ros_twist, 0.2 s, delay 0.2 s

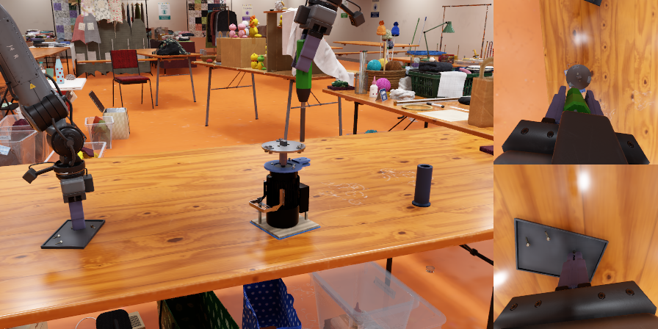R 59 -348 775, 1 3 -100, -98 20 0, 2. L 350 87 1145, -16 -30 -94, -88 48 -1, 37. Base. Camera 1160 -602 1236, -79 53 -29, 56 83 -1

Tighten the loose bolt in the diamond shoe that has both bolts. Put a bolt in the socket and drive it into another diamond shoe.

right_twist: {linear: {x: 0.000, y: 0.000, z: 0.000}, angular: {x: 0.00, y: 0.00, z: 0.00}}
right_gripper: {position: 0.000}
left_twist: {linear: {x: -0.003, y: -0.002, z: -0.003}, angular: {x: 0.00, y: 0.00, z: 0.00}}
left_gripper: {position: 0.000}
cmd_vel: {linear: {x: 0.000, y: 0.000}, angular: {z: 0.00}}
